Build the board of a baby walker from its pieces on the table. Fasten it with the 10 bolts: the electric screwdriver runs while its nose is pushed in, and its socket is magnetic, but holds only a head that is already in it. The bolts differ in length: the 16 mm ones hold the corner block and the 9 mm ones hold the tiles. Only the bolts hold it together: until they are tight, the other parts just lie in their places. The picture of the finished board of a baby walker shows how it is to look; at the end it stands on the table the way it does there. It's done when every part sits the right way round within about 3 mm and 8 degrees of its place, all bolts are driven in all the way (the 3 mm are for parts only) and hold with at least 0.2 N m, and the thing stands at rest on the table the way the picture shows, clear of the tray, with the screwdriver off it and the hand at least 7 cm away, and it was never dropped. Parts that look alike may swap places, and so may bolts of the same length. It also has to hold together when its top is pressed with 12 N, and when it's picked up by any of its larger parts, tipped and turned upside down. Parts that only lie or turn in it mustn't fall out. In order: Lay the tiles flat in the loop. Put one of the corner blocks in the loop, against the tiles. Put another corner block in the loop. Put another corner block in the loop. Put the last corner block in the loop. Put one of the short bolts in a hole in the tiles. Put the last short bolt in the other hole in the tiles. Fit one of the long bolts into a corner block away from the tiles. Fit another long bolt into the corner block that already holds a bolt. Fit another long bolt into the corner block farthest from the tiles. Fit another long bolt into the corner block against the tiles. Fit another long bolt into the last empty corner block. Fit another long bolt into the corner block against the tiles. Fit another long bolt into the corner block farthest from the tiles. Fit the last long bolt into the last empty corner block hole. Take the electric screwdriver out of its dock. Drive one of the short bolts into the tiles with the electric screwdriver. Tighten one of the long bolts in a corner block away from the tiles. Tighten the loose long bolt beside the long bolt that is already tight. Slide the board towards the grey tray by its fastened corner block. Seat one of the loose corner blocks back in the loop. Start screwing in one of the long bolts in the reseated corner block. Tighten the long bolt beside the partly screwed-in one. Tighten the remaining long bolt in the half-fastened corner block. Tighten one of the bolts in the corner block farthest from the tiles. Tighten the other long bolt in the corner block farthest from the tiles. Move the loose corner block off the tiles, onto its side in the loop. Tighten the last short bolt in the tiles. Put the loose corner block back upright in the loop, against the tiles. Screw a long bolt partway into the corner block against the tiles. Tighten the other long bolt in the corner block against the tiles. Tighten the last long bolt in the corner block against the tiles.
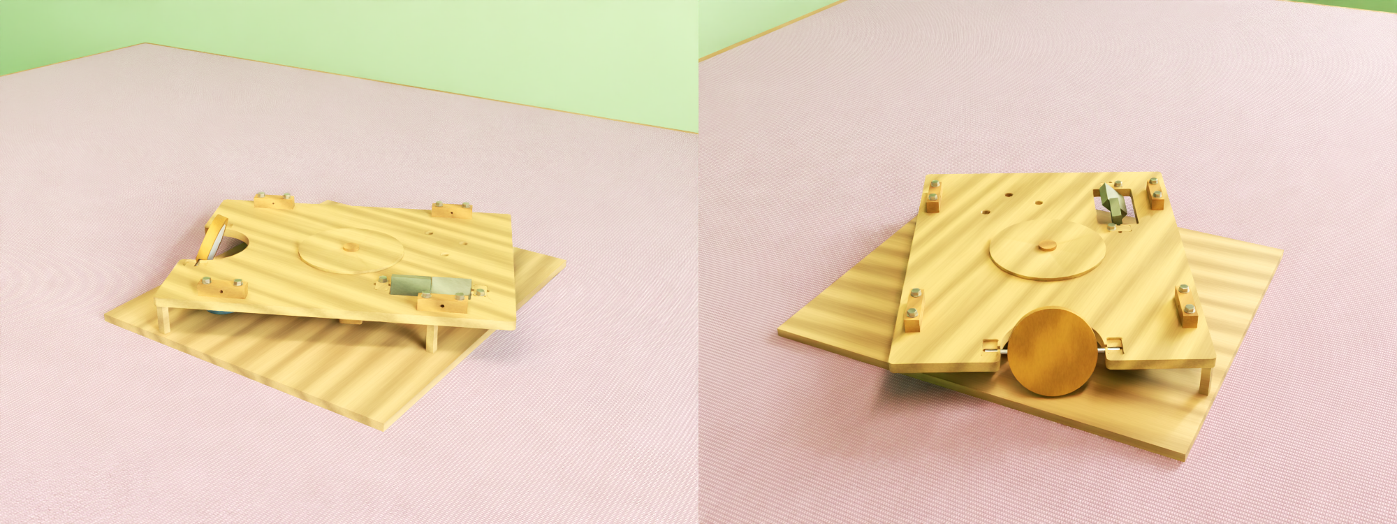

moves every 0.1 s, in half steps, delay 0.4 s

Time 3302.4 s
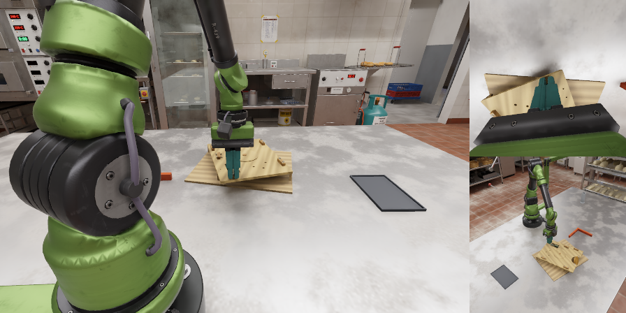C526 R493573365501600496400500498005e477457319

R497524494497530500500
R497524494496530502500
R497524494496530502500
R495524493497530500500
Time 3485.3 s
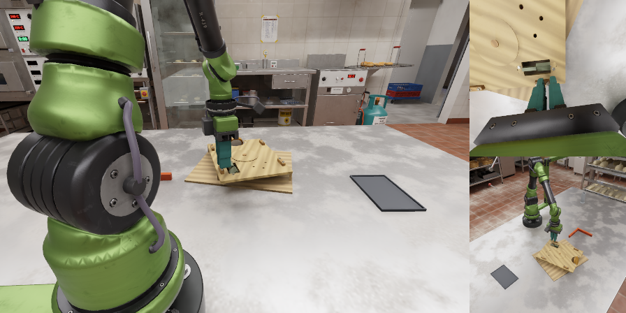C526 R487568370501600500532500405012e473456316

R499504499
R499506499
hold
R500502500
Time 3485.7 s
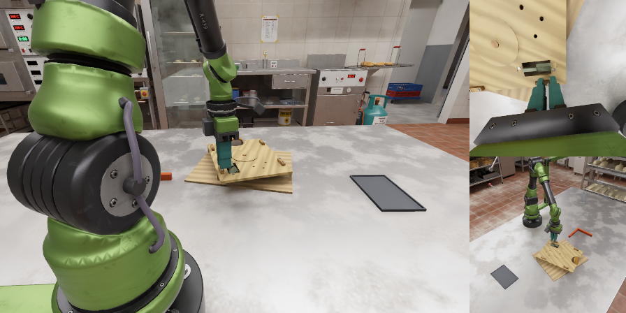C526 R488568370501600500532500405012e473456317

R500502500
hold
hold
hold
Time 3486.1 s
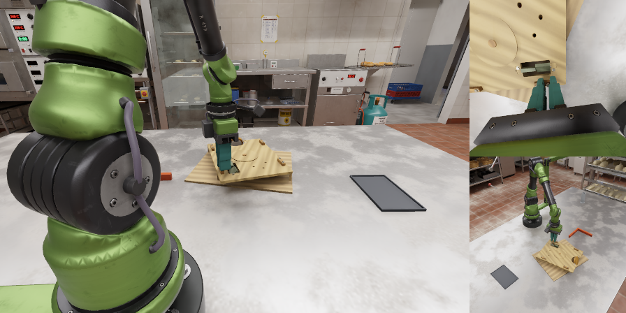C526 R487569370500600500532500405012e473456317

hold
R500500500500500500497
hold
hold
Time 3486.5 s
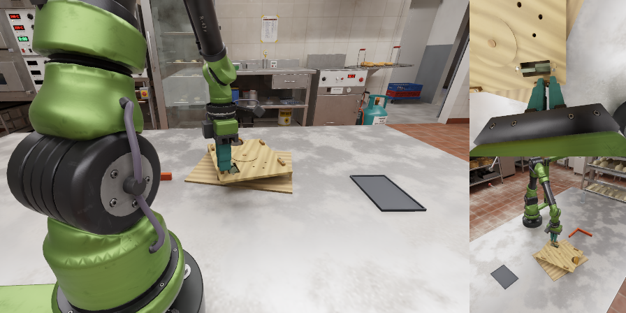C526 R487570370501600500532500405012e474456317

hold
R500500500500500500497
hold
hold
